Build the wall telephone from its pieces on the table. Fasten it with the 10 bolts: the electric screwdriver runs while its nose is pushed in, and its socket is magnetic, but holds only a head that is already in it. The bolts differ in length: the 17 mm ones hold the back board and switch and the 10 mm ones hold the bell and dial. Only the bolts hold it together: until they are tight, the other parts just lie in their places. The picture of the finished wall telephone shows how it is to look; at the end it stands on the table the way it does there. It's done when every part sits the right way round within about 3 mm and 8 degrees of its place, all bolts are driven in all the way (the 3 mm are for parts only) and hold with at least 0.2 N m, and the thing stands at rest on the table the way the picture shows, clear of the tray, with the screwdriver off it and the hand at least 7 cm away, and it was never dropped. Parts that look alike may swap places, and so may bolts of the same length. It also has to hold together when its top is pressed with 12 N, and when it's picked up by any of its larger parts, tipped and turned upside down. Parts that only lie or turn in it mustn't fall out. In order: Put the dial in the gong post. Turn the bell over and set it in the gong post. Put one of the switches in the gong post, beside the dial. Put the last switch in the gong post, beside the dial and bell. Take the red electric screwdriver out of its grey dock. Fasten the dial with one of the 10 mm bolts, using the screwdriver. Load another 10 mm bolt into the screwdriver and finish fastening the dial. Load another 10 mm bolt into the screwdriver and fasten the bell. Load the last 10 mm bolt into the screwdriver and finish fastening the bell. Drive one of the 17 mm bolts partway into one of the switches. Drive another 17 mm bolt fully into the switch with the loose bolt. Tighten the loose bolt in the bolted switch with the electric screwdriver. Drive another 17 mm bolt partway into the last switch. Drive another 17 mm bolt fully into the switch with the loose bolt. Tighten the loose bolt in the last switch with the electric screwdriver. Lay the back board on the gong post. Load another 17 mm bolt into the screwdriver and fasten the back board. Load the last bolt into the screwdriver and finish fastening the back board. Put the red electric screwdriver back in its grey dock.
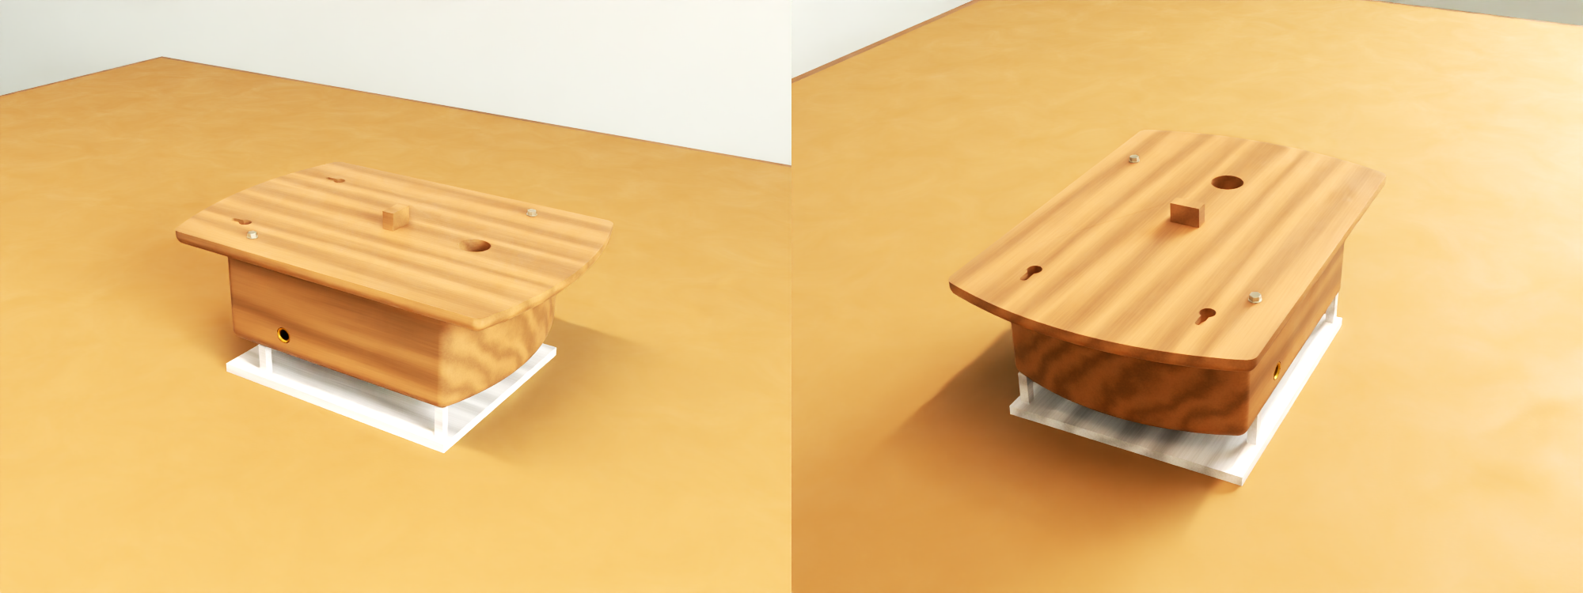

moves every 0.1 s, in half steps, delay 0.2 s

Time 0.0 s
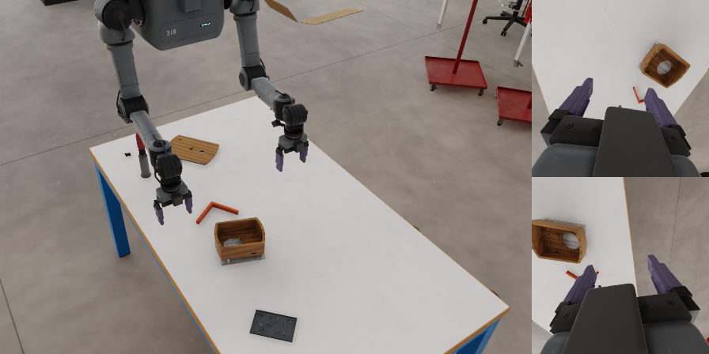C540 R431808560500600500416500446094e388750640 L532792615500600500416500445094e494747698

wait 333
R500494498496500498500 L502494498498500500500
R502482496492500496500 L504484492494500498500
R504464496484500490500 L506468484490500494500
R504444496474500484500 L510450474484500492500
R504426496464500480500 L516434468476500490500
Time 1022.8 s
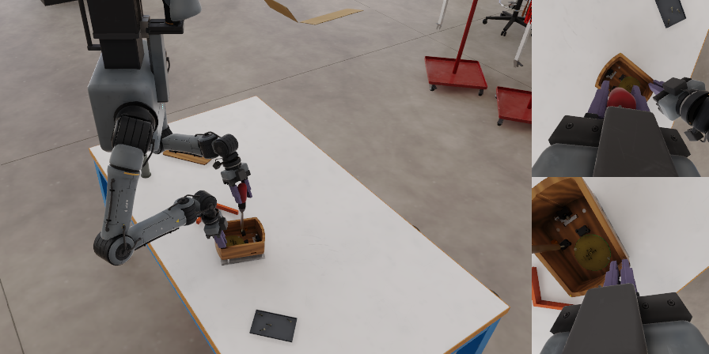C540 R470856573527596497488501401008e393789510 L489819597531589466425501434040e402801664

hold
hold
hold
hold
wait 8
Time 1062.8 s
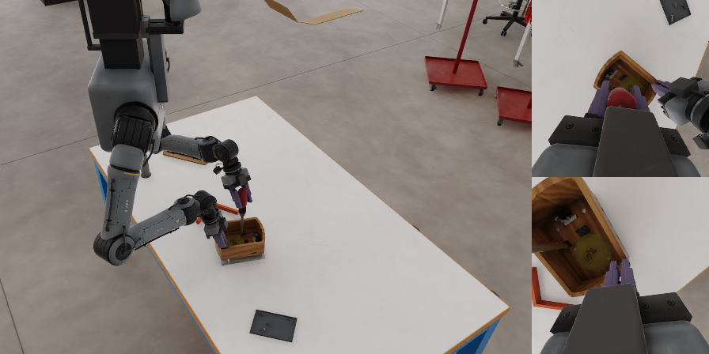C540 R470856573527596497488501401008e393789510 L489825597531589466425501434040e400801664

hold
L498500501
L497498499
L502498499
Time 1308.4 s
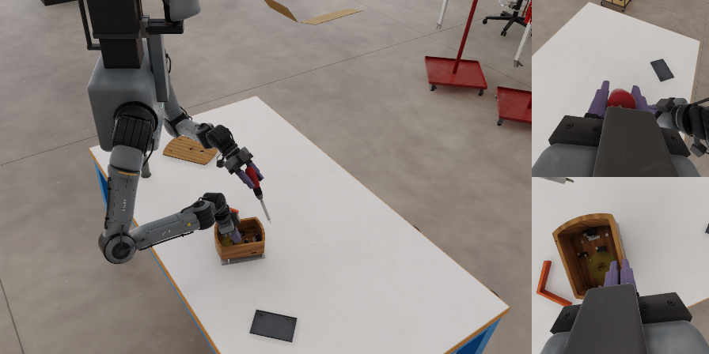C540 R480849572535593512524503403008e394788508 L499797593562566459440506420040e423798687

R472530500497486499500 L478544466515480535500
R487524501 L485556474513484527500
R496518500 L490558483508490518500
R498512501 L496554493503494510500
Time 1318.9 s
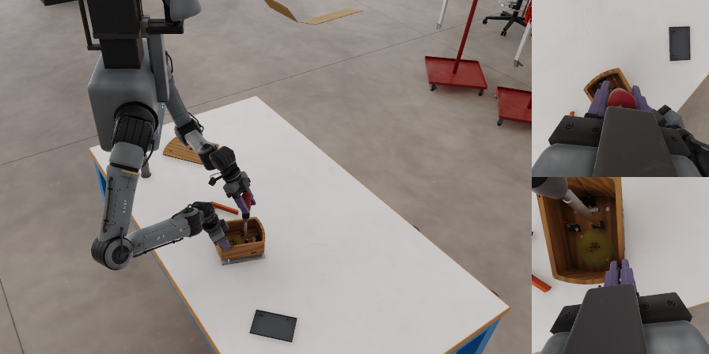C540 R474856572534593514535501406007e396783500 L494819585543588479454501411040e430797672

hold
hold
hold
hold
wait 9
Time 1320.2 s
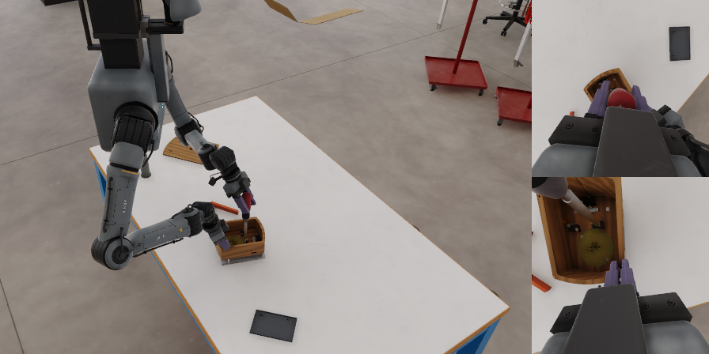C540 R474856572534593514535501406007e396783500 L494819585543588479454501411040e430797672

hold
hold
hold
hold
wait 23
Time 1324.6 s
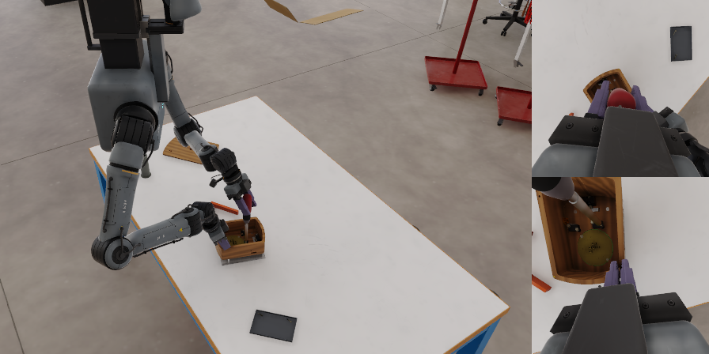C540 R474856572534593514535501406007e396783500 L495821584543588479455501411040e429797672

L498504501
L498504501
L498506501
hold
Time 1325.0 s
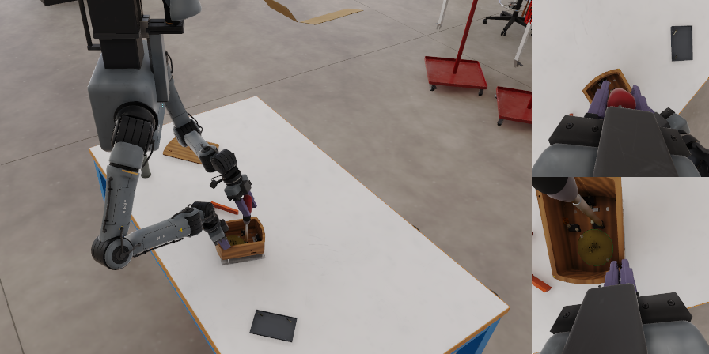C540 R474856572534593514535501406007e396783500 L495822584543588479454501411040e429797672

L499506503
hold
hold
hold
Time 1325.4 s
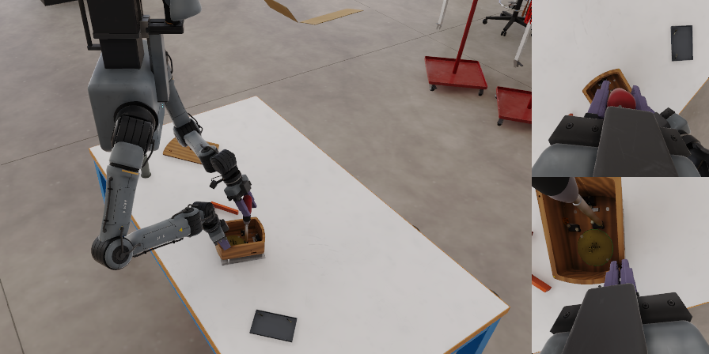C540 R474856572534593514535501406007e396783500 L495822584543588479454501411040e429797672

hold
hold
hold
hold
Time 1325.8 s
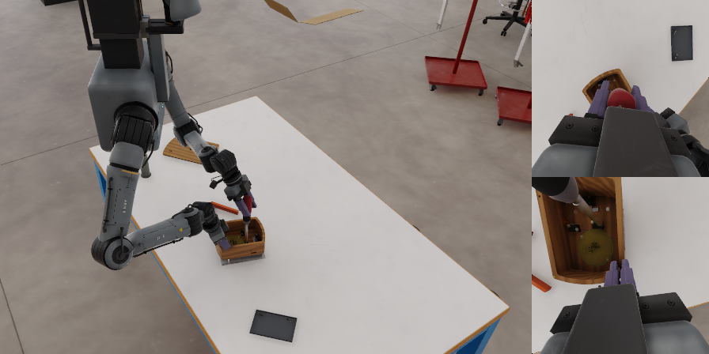C540 R474856572534593514535501406007e396783500 L495822584543588479454501411040e429797672

hold
hold
hold
hold
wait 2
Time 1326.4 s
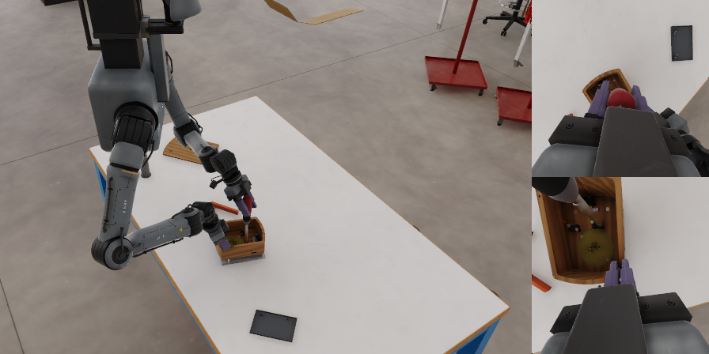C540 R474856572534593514535501406007e396783500 L495822584543588479454501411040e429797672

hold
hold
hold
hold
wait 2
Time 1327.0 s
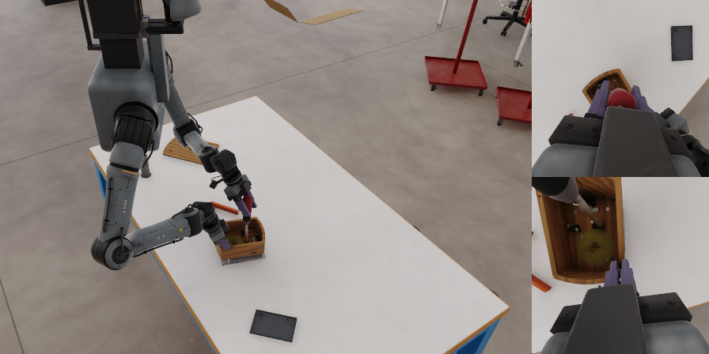C540 R474856572534593514535501406007e396783500 L495822584543588479454501411040e429797672

hold
hold
hold
hold
hold
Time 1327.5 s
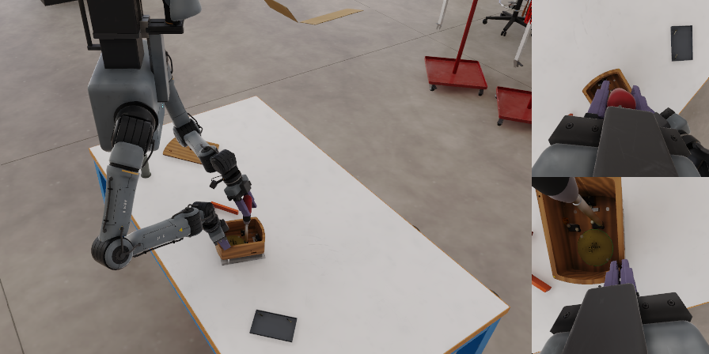C540 R474856572534593514535501406007e396783500 L495822584543588479454501411040e429797672

hold
hold
hold
hold
hold
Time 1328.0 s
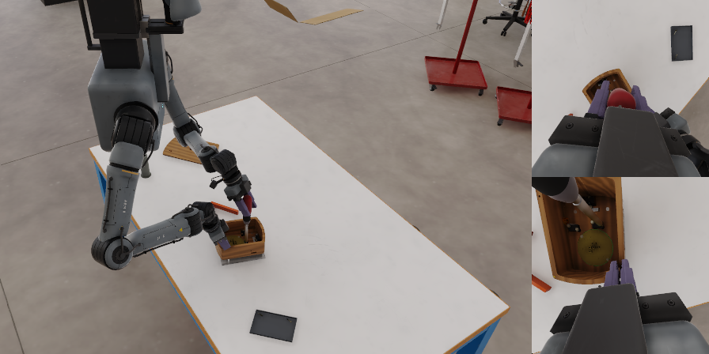C540 R474856572534593514535501406007e396783500 L495822584543588479454501411040e429797672

hold
hold
hold
hold
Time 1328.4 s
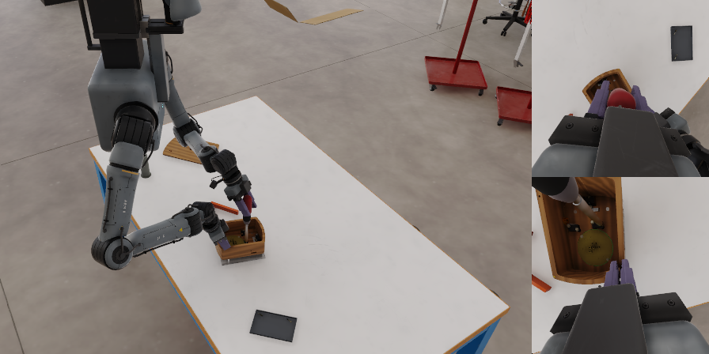C540 R474856572534593514535501406007e396783500 L495822584543587479454501411040e429797672

hold
hold
hold
hold
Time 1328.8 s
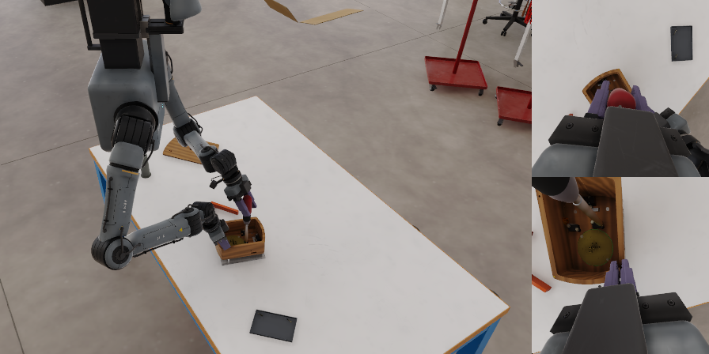C540 R474856572534593514535501406007e396783500 L495822584543587478454501411040e429797672

hold
hold
hold
hold
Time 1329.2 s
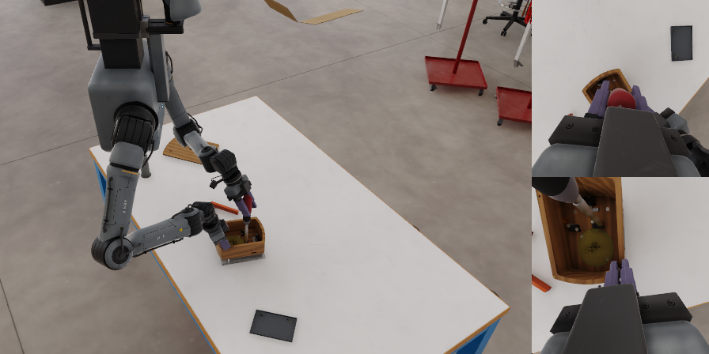C540 R474856572534593514535501406007e396783500 L495822584543588479454501411040e429797672

hold
hold
hold
hold
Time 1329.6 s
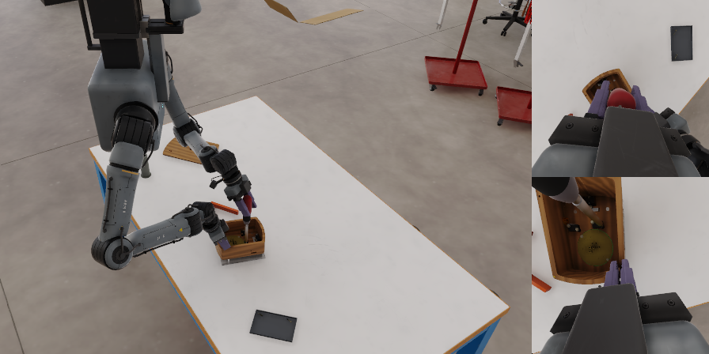C540 R474856572534593514535501406007e396783500 L495822584543588479454501411040e429797672

hold
hold
hold
hold
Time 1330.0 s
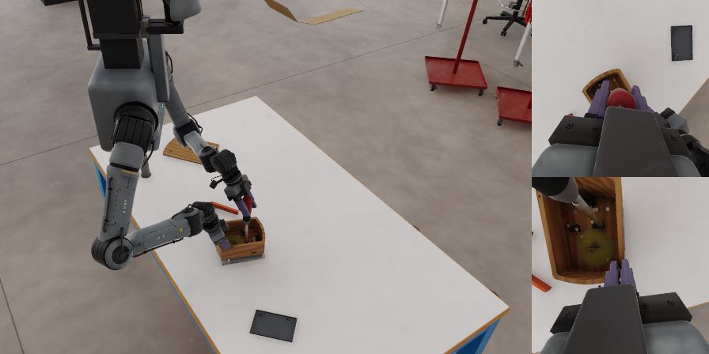C540 R474856572534593514535501406007e396783500 L495822584543588479454501411040e429797672

hold
hold
hold
hold
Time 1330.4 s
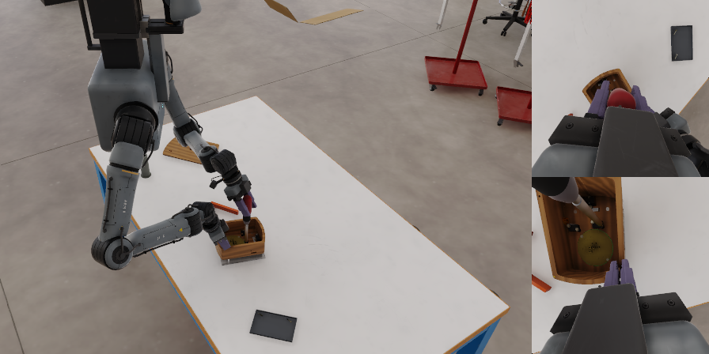C540 R474856572534593514535501406007e396783500 L495822584543588479454501411040e429797672

hold
hold
hold
hold
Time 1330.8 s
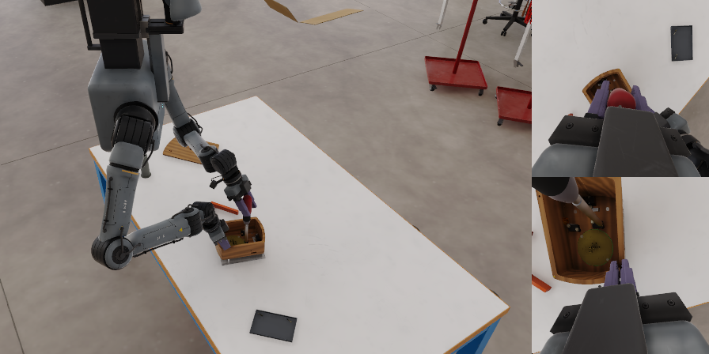C540 R474856572534593514535501406007e396783500 L495822584543588479454501411040e429797672

hold
hold
hold
hold
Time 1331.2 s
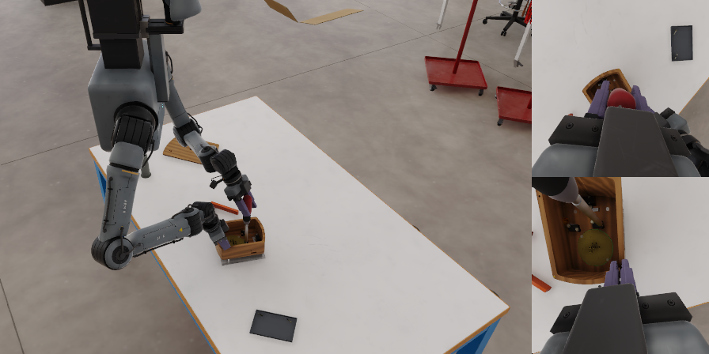C540 R474856572534593514535501406007e396783500 L495822584543588479454501411040e429797672

hold
hold
hold
hold
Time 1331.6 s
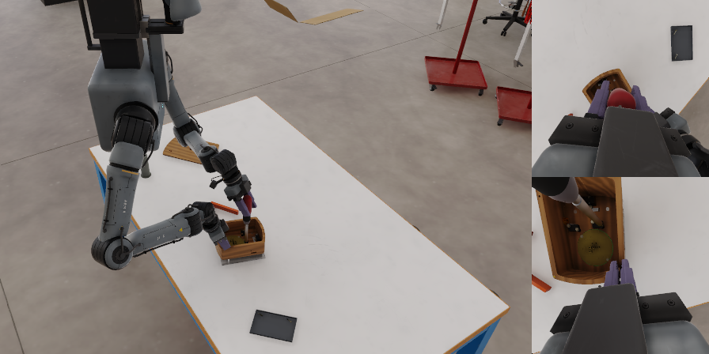C540 R474856572534593514535501406007e396783500 L495822584543588479454501411040e429797672

hold
L498502501
L495496503
hold
L497498502
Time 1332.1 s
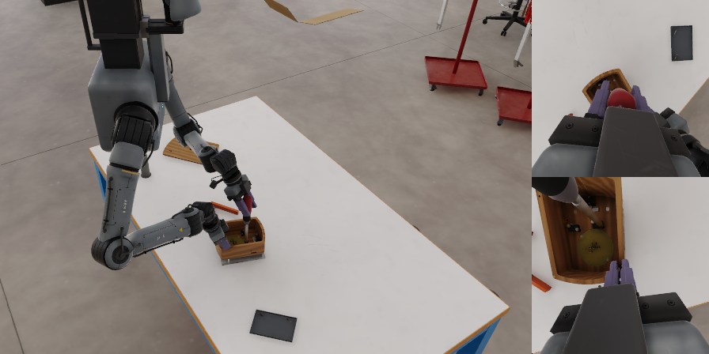C540 R474856572534593514535501406007e396783500 L495822584543588479454501411040e429797672

hold
L502498499
hold
L502498503
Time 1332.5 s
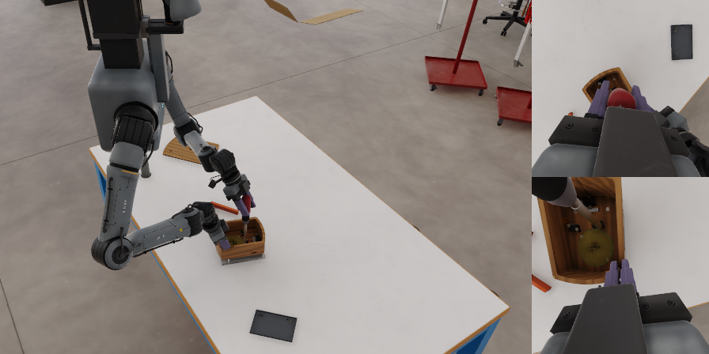C540 R474856572534593514535501406007e396783500 L494822585543588479454501411040e429797672

L500498504
L497498499
L499500498
L504500502
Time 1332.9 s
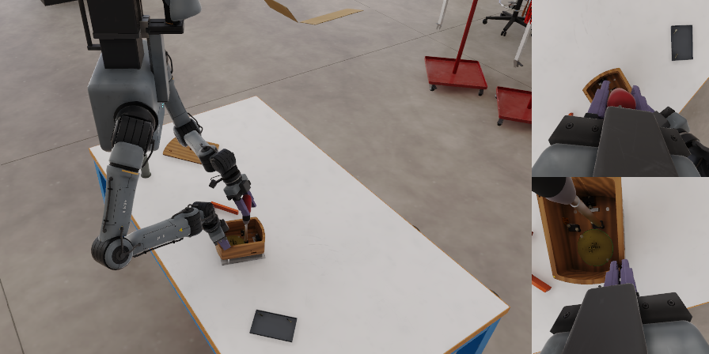C540 R474856572534593514535501406007e396783500 L494821585543588479454501411040e429797672

L500500504
L493500504
L496500500
L503500498
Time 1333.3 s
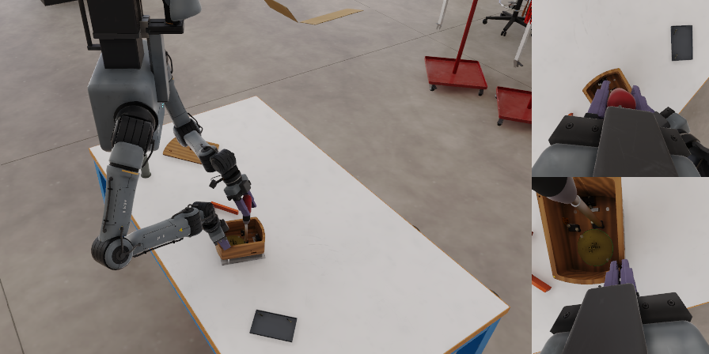C540 R474856572534593514535501406007e396783500 L494822585543588479454501411040e429797673

L504500500
L503500505
L500500504
L497500499
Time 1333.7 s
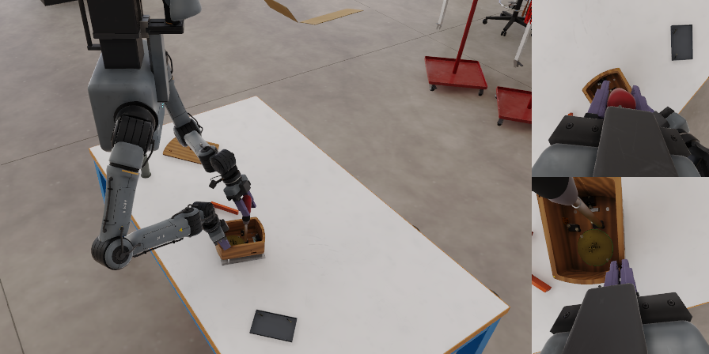C540 R474856572534593514535501406007e396783500 L495822584543588479455501411040e429797672

L499502498
L504502502
L500502504
L494502506
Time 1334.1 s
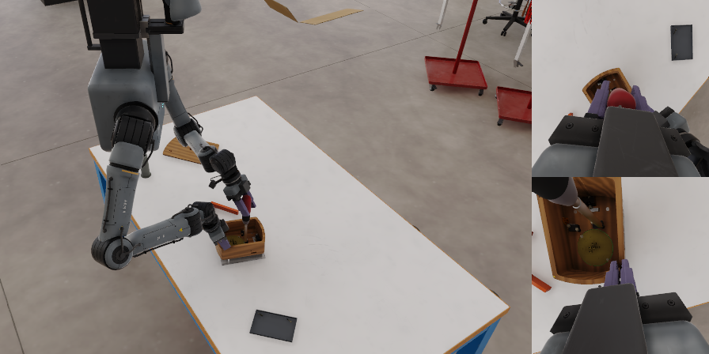C540 R474856572534593514535501406007e396783500 L495822584543588479454501411040e429797672

L495504503
L500506500
L502506499
hold
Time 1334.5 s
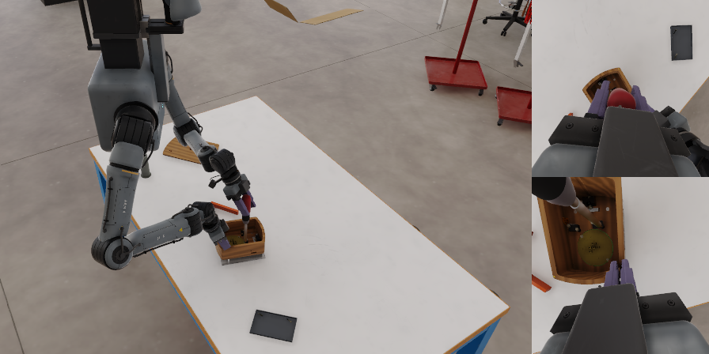C540 R474856572534593514535501406007e396783500 L494822585544587479454501411040e429797673

hold
hold
hold
hold
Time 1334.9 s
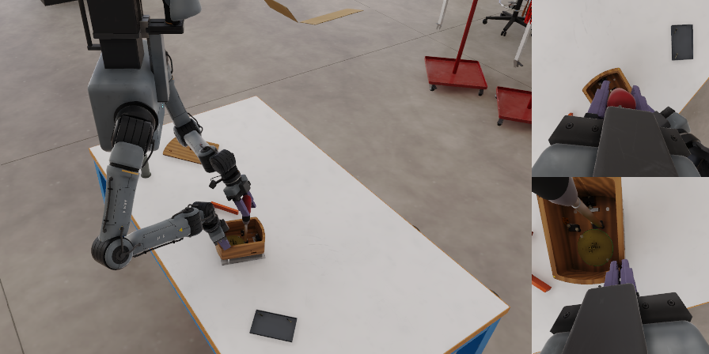C540 R474856572534593514535501406007e396783500 L494822584543588479454501411040e429797672

hold
hold
hold
hold
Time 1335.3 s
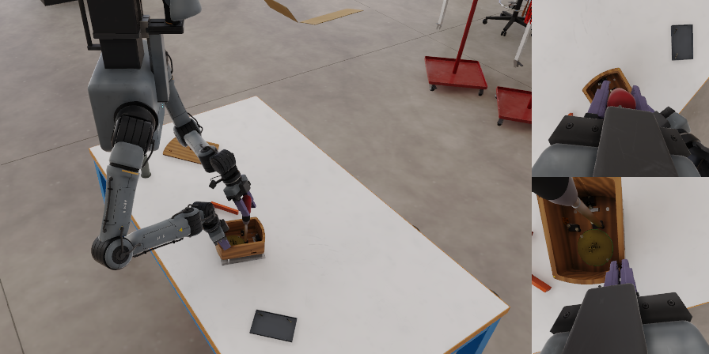C540 R474856572534593514535501406007e396783500 L494822584543588479454501411040e429797672

hold
hold
hold
hold
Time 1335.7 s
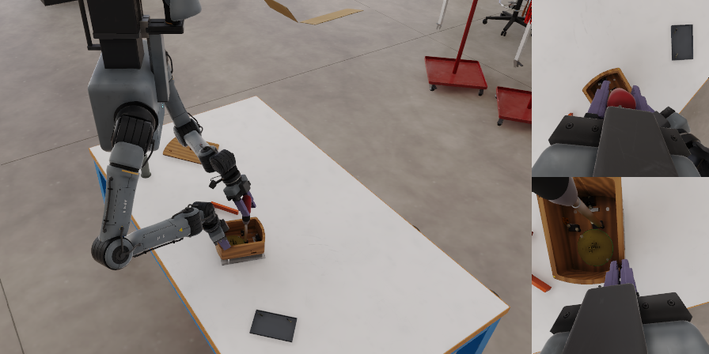C540 R474856572534593514535501406007e396783500 L494822584543588479454501411040e429797672

hold
hold
hold
hold
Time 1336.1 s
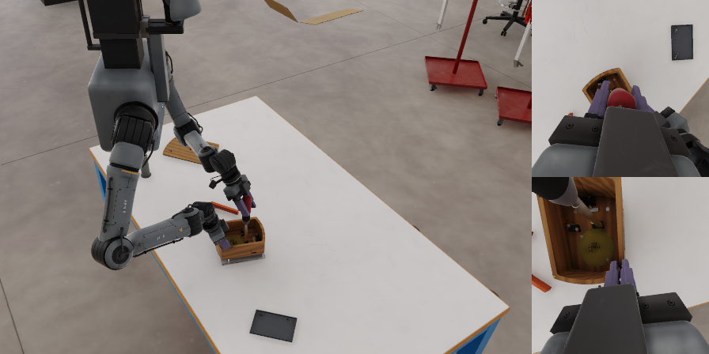C540 R474856572534593514535501406007e396783500 L494822584543588479454501411040e429797672

hold
hold
hold
hold
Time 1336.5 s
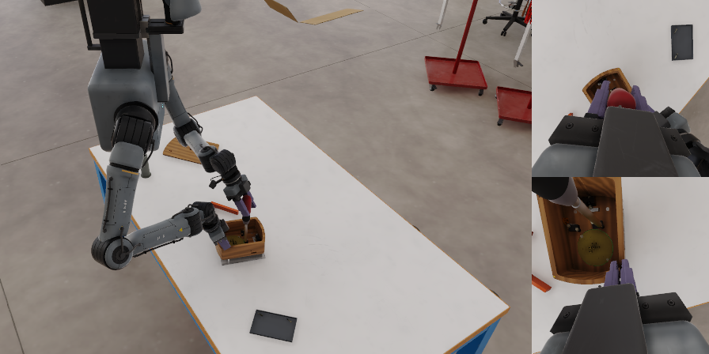C540 R474856572534593514535501406007e396783500 L494822584543588479454501411040e429797672

hold
hold
hold
hold
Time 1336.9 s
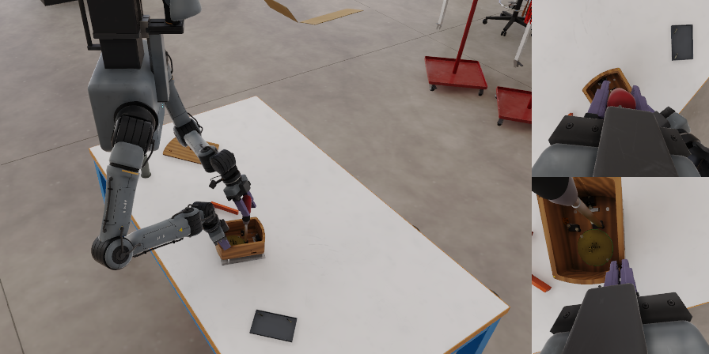C540 R474856572534593514535501406007e396783500 L494822584543588479454501411040e429797672

hold
hold
hold
hold
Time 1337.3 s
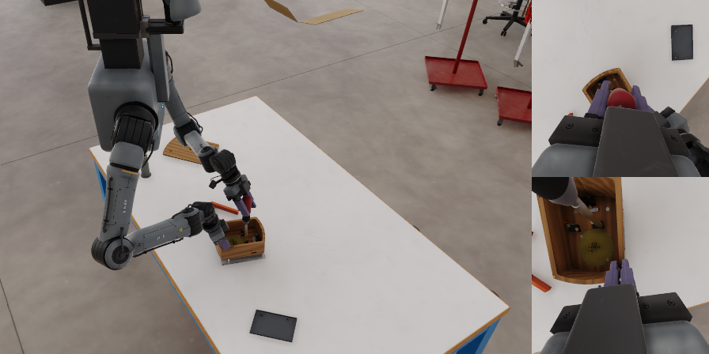C540 R474856572534593514535501406007e396783500 L494822584543588479454501411040e429797672

hold
hold
hold
hold
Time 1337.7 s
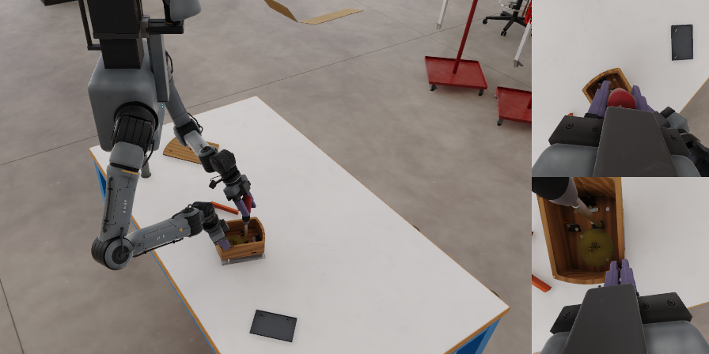C540 R474856572534593514535501406007e396783500 L494822584543588479454501411040e429797672

hold
hold
hold
hold
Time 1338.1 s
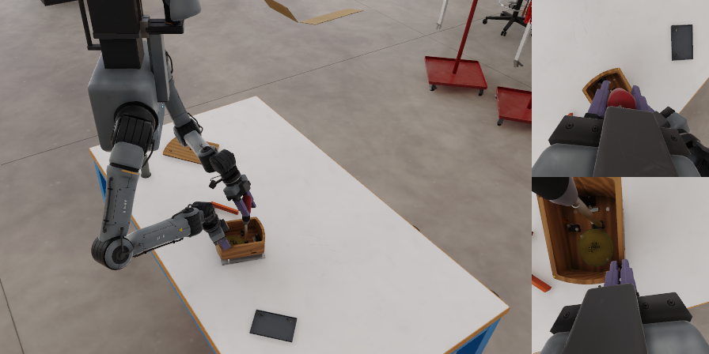C540 R474856572534593514535501406007e396783500 L494822584543588479454501411040e429797672

hold
hold
hold
hold
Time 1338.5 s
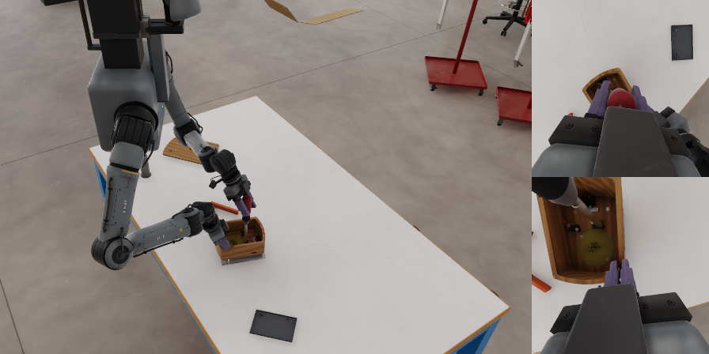C540 R474856572534593514535501406007e396783500 L494822584543588479454501411040e429797672

hold
hold
hold
hold
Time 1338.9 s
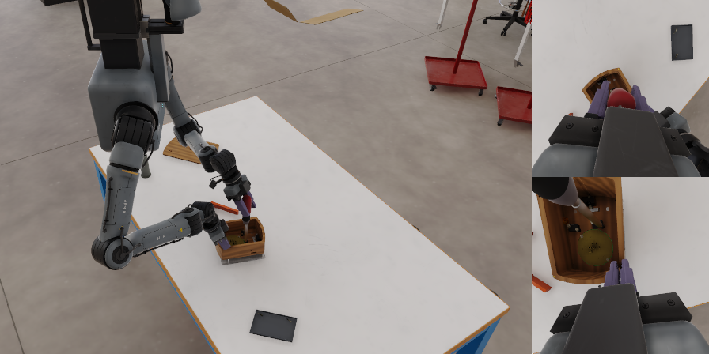C540 R474856572534593514535501406007e396783500 L494822584543588479454501411040e429797672

hold
hold
hold
hold
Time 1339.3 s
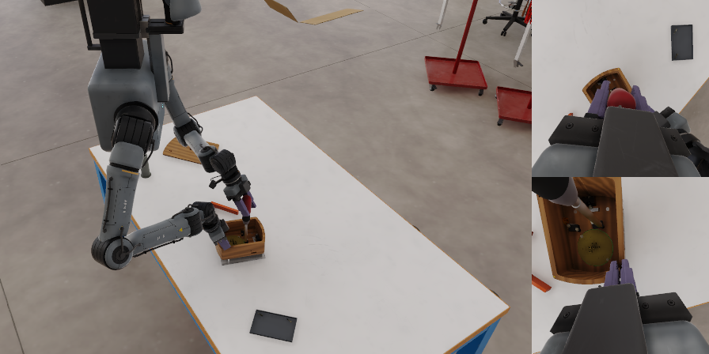C540 R474856572534593514535501406007e396783500 L494822584543588479454501411040e429797672

hold
hold
hold
hold
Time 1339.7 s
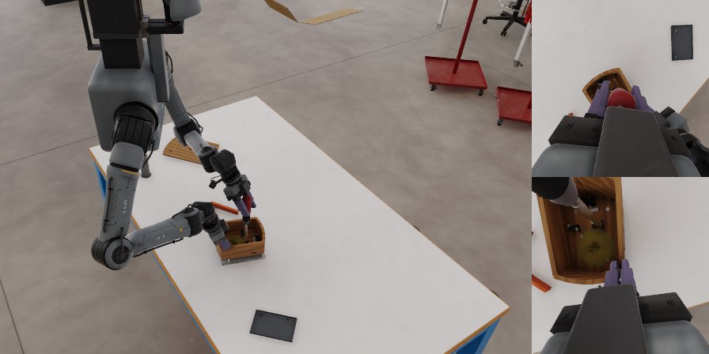C540 R474856572534593514535501406007e396783500 L494822584543588479454501411040e429797672

hold
hold
hold
hold
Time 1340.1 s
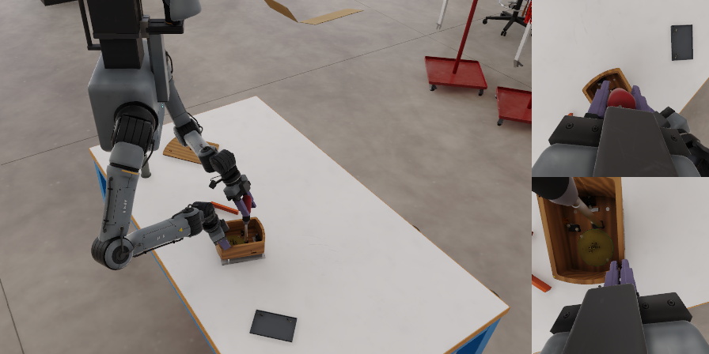C540 R474856572534593514535501406007e396783500 L494822584543588479454501411040e429797672

hold
hold
hold
hold
hold
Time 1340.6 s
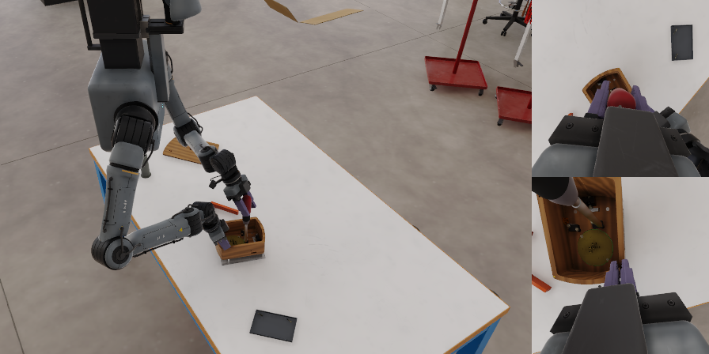C540 R474856572534593514535501406007e396783500 L494822584543588479454501411040e429797672

hold
hold
hold
hold
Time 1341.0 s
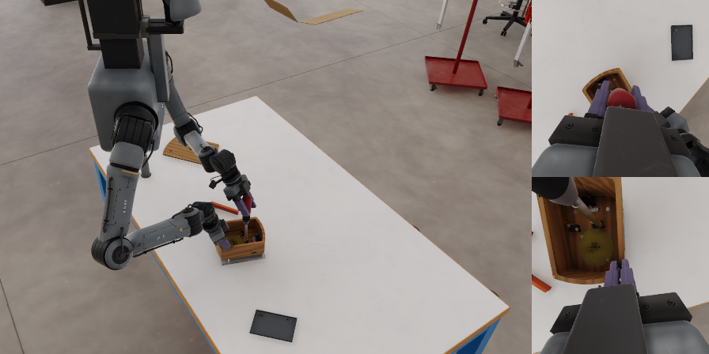C540 R474856572534593514535501406007e396783500 L494822584543587479454501411040e429797672

L501500502
L503496501
hold
L500496500
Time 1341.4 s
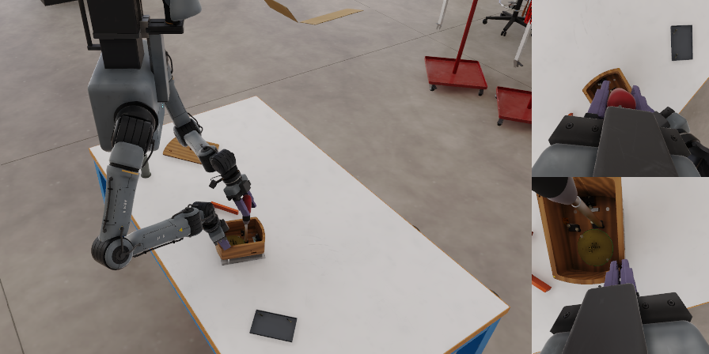C540 R474856572534593514535501406007e396783500 L495822584543588479455501411040e429797672

L501496502
L504498502
L502498503
L498498504
